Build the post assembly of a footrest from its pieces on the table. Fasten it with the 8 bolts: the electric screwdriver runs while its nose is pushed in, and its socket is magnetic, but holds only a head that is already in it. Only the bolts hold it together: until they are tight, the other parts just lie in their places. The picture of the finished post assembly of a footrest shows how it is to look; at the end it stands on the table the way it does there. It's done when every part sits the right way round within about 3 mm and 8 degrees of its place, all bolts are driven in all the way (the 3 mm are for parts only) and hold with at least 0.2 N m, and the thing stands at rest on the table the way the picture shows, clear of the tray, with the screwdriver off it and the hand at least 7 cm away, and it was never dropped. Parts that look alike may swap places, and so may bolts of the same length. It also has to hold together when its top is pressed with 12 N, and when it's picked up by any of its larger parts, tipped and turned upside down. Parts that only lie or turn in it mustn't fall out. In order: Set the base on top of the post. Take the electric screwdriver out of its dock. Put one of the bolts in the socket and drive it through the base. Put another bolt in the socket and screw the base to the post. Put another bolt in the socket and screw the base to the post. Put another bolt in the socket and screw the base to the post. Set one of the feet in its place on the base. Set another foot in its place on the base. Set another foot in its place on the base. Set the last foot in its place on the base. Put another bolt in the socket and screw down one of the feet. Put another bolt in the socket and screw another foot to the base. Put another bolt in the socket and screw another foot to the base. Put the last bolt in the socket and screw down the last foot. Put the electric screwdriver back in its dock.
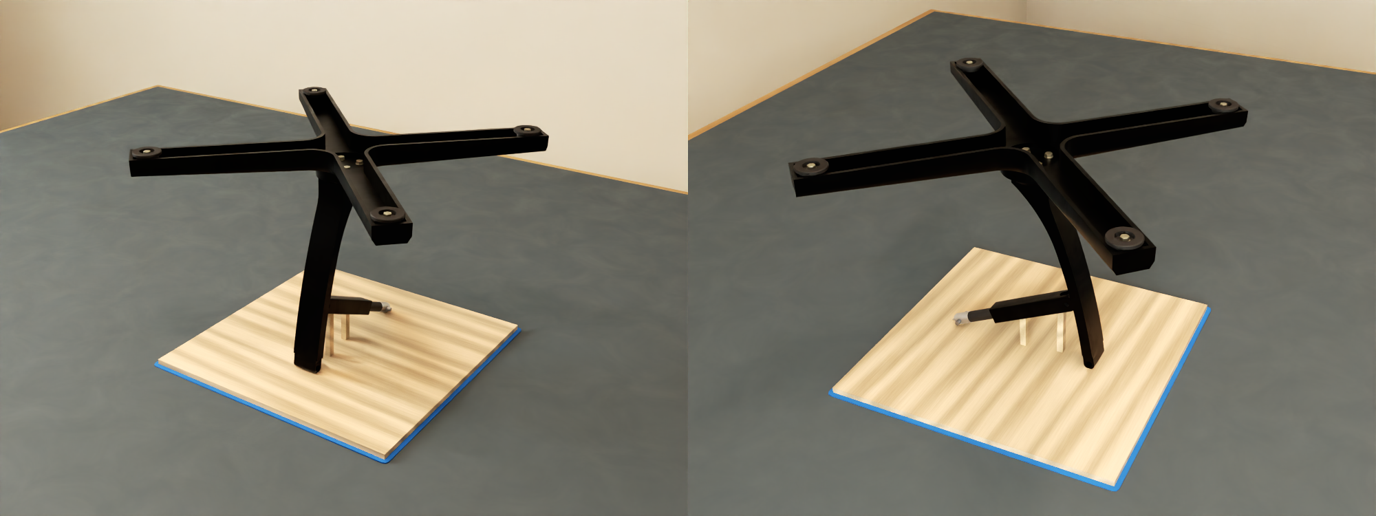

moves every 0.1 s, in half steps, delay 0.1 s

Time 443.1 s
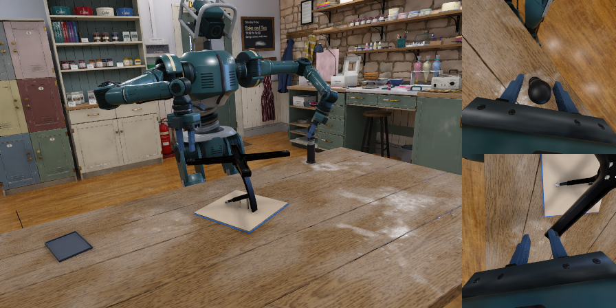C516 R456572520499600500586501448037e386523545 L593592641458590515535501594060e597511700

L498426499
L497422501
L500422500
L502426501502500501500
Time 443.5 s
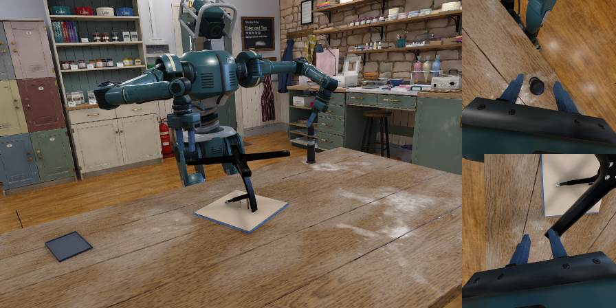C516 R456572520499600500586501448037e386523545 L593576641458590515535501594060e594511705

L500440500
L500458500
L499478502
L500492500
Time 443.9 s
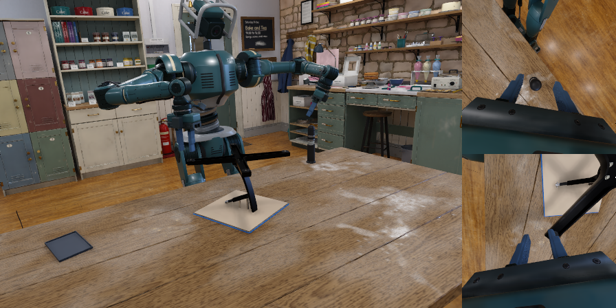C516 R456572520499600500586501448037e386523545 L593567641458589515535500594060e594511706

hold
hold
hold
hold
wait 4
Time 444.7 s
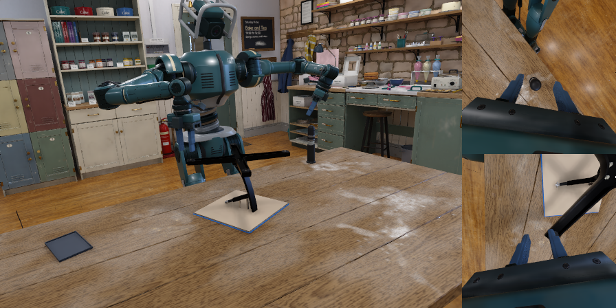C516 R456572520499600500586501448037e386523545 L593567641458589515535500594060e594511706

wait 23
R498498499
R489492498
R475484495
R455474488
R438466484
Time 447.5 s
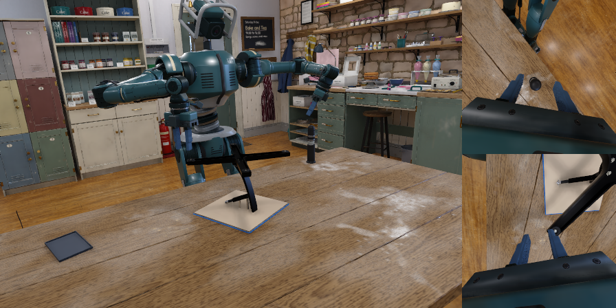C516 R451569519499600500586501448037e382520547 L593567641458589515535500594060e594511706

R428462482
R425462482
R428462482
R435466485
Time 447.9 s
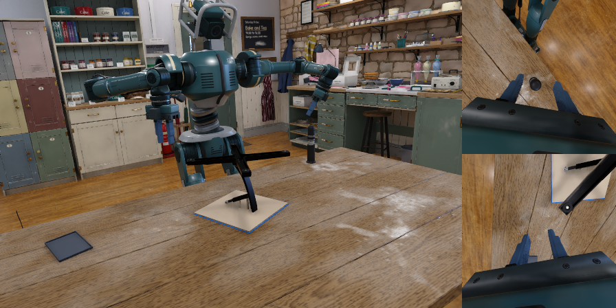C516 R436561516499600500586501448037e373515554 L593567641458589515535500594060e594511706

R450474488
R468484493
R485492497
hold
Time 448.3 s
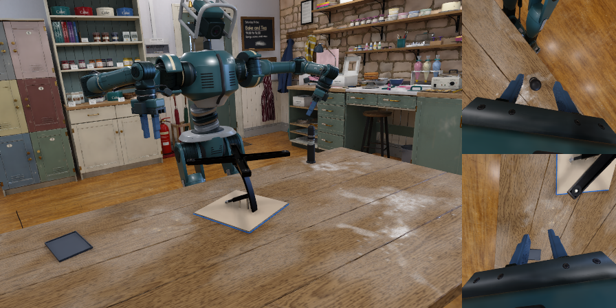C516 R428557514499600500586501448037e369513558 L593567641458589515535500594060e594511706

R500500500
hold
hold
hold
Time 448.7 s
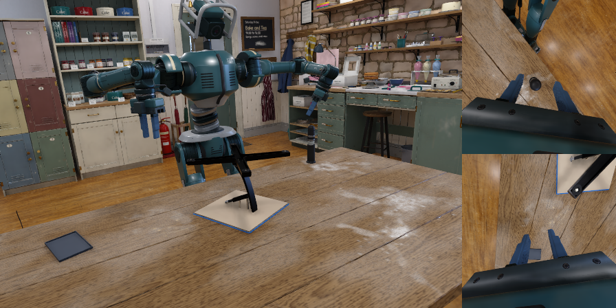C516 R428557514499600500586501448037e369513558 L593567641458589515535500594060e594511706

hold
hold
hold
hold
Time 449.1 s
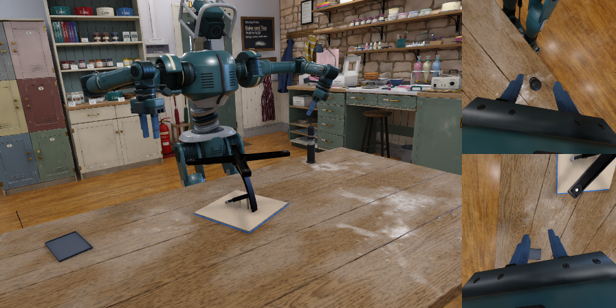C516 R428557514499600500586501448037e369513558 L593567641458589515535500594060e594511706

done
